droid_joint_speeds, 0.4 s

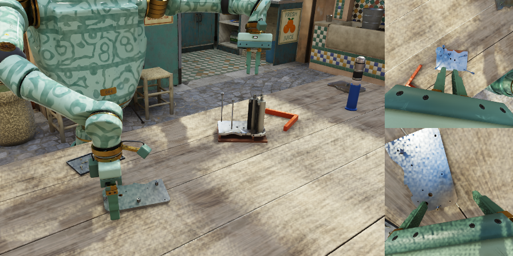R joints 82 21 -97 55 108 -83 -10, 597 -191 28, 0 0 -100, 94 -35 0, 110. L joints 66 83 -56 111 119 -88 6, 454 393 223, 24 -25 -94, -72 -70 0, 16. Torso joints 306. Base. Camera 1296 -453 553, -74 53 -42, 58 82 0

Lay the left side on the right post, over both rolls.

[0.12, -0.01, -0.01, 0.22, 0.07, -0.16, 0.23, 0.00, 0.00, 0.00, 0.00, 0.00, 0.00, 0.00, 0.00, 0.86, 0.000, 0.000, 0.000, 0.000]
